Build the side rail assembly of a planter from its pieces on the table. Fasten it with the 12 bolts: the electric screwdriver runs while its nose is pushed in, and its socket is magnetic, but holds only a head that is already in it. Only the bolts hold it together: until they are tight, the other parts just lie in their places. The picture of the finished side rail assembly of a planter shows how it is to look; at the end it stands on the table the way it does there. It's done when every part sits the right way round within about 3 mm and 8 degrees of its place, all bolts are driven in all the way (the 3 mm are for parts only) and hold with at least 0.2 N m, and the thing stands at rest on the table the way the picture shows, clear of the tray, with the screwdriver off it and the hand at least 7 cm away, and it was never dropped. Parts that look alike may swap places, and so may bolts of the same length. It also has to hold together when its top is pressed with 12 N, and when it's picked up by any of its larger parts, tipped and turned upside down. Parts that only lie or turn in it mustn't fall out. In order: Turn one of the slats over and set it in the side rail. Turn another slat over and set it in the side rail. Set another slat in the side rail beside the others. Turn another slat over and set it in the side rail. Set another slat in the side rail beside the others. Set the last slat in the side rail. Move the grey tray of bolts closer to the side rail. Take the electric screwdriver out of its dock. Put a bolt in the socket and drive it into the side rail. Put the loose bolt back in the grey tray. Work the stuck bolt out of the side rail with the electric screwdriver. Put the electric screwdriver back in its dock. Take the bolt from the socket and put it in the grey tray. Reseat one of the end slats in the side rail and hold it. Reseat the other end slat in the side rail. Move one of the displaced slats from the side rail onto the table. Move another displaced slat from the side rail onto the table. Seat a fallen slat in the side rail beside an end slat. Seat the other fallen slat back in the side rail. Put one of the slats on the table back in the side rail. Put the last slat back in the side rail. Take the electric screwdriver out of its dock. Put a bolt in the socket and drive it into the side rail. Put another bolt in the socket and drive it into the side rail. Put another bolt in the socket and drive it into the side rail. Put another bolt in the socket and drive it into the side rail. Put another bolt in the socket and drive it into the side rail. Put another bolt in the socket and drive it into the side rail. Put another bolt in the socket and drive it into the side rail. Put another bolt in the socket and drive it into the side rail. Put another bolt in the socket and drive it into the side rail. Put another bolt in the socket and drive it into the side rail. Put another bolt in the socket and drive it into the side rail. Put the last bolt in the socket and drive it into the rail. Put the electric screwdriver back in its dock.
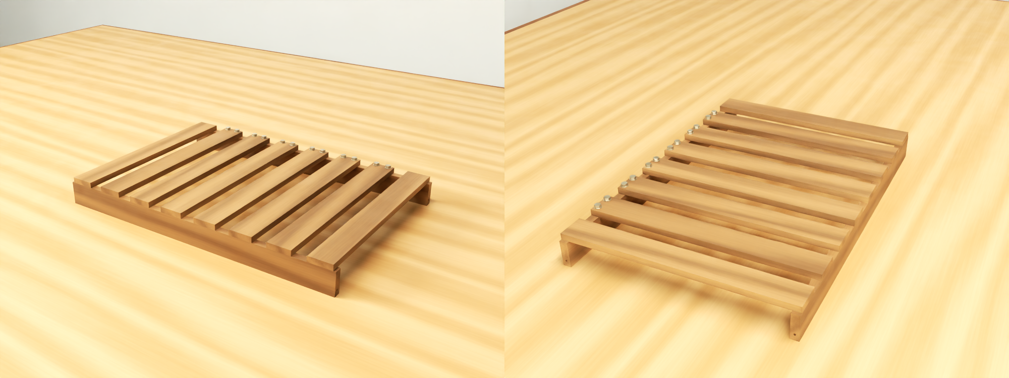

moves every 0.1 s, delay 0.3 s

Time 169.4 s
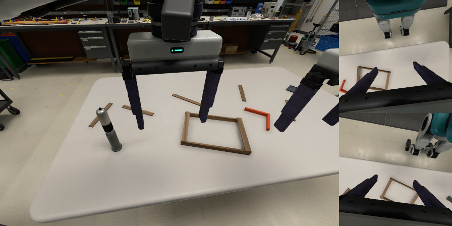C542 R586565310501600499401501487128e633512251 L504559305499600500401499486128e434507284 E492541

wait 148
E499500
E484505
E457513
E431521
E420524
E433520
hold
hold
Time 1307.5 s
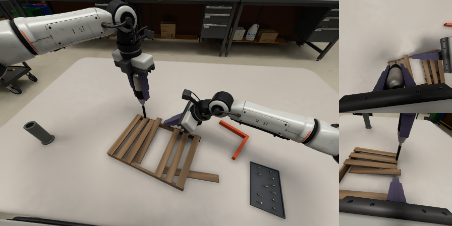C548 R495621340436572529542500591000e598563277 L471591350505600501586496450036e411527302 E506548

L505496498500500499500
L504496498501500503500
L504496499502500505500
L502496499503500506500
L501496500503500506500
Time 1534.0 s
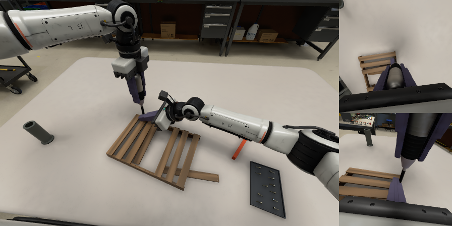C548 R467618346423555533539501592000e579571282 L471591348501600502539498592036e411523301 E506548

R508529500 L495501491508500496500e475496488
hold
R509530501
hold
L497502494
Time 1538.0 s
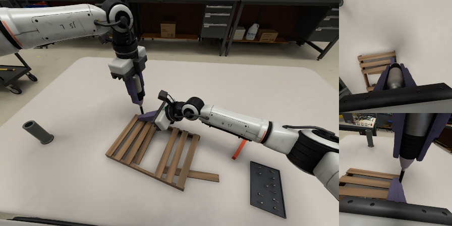C548 R466618345422555531538501592000e579571282 L470590347503600503539496592036e408522300 E506548

hold
hold
hold
hold
hold
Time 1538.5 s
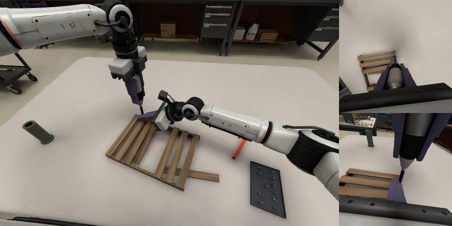C548 R466618345422555531538501592000e579571282 L470590347503600503539496592036e408522300 E506548

hold
hold
hold
hold
hold
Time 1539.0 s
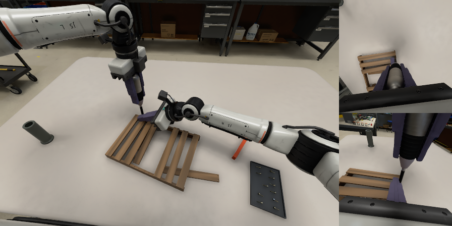C548 R466618345422555531538501592000e579571282 L470590347503600503539496592036e408522300 E506548

hold
hold
hold
hold
hold
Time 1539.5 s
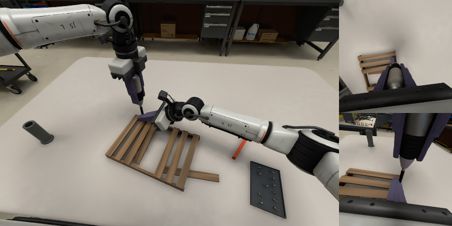C548 R466618345422555531538501592000e579571282 L470590347503600503539497592036e408522300 E506548

hold
hold
hold
hold
hold
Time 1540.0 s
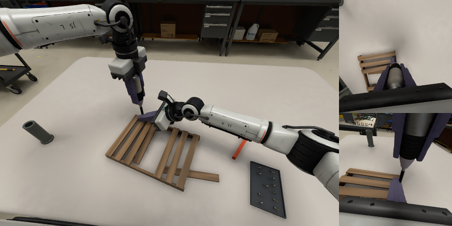C548 R466618345422555531538501592000e579571282 L470590347503600502539497592036e408522300 E506548

hold
hold
hold
hold
hold
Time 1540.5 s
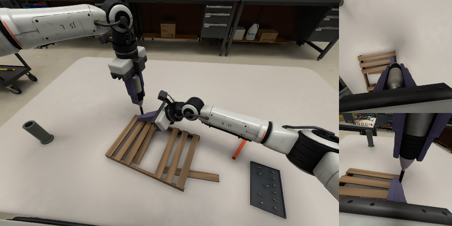C548 R466618345422555531538501592000e579571282 L470590347503600502539497592036e408522300 E506548

hold
hold
hold
hold
hold
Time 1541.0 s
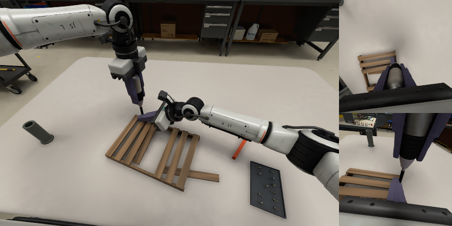C548 R466618345422555531538501592000e579571282 L470590347503600502539497592036e408522300 E506548

R513529505 L497500495509501498500
R513530507 L496501492510501497500
R514530508 L496501490511500497500
L496504491
R515533509 L497504492
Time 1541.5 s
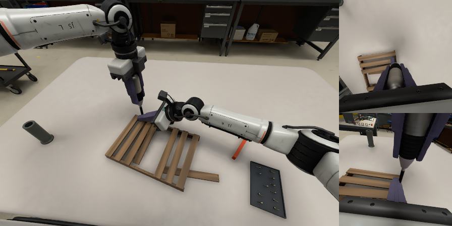C548 R466618345422555531538501593000e579571282 L470590346503600503539496592036e407522300 E506548

hold
hold
hold
hold
hold
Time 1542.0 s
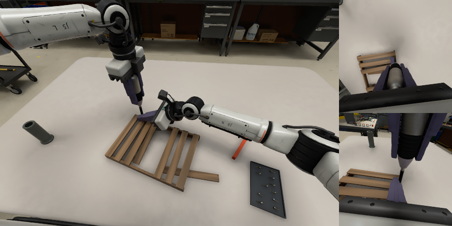C548 R466617345422554530537502593000e579571282 L469590346504600506538493592037e405521299 E506548

hold
L497504493508501499500
hold
hold
hold
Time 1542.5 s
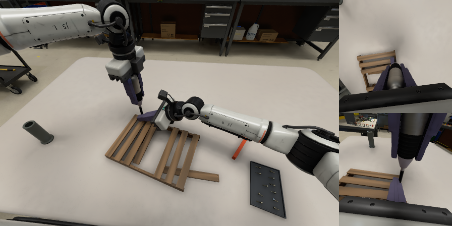C548 R466617345422554530537502593000e579571282 L469590346504600505538493592037e405521299 E506548

hold
hold
hold
hold
hold
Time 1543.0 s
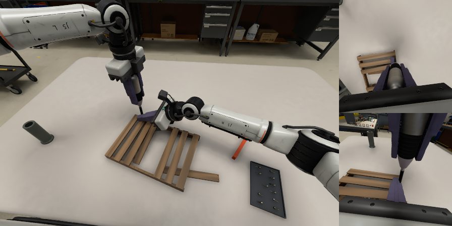C548 R466617344422554530537502593000e579571282 L469590346504600505538493592037e405521299 E506548

hold
hold
hold
hold
hold
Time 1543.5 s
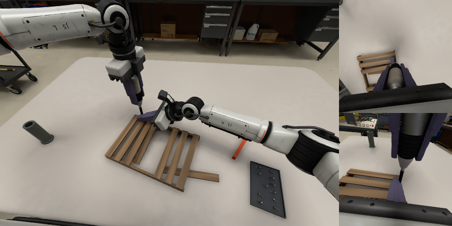C548 R466617344422554530537502593000e579571282 L469590346504600505538493592037e405521299 E506548

hold
hold
hold
hold
hold
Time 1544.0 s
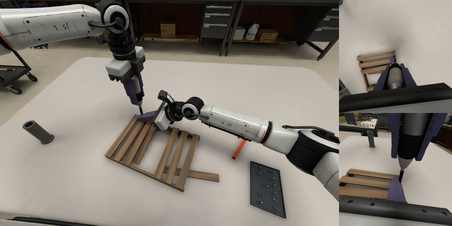C548 R466617344422554530537502593000e579571282 L469590346504600505539493592037e405521299 E506548

hold
hold
L497505494
L497504494
hold
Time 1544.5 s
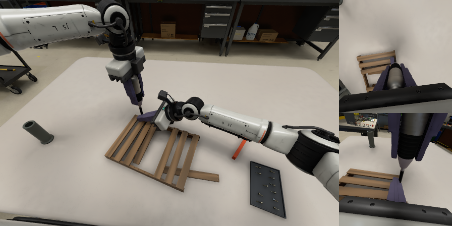C548 R466617344422554530537502593000e579571282 L469590346504600506539493592037e405521299 E506548

hold
hold
hold
hold
hold
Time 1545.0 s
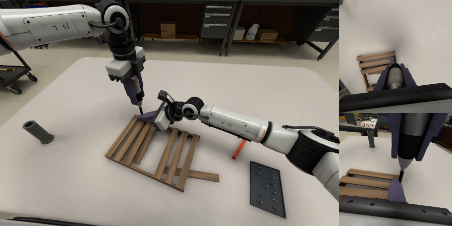C548 R466617344422554530537502593000e579571282 L469590346504600505539493592037e405522299 E506548

hold
hold
hold
hold
hold
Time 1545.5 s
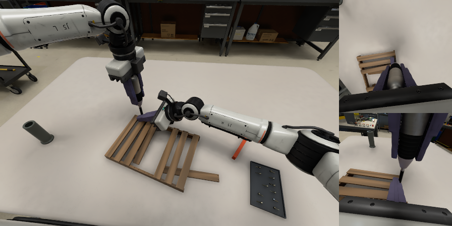C548 R466617344422554530537502593000e579571282 L469590346504600505538493592037e405522299 E506548

hold
hold
hold
hold
L497503494
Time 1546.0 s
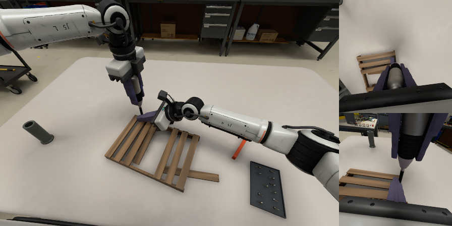C548 R466617344422554530537502593000e579571282 L469590346504600505539493592037e405522299 E506548

hold
R516532511
hold
hold
hold
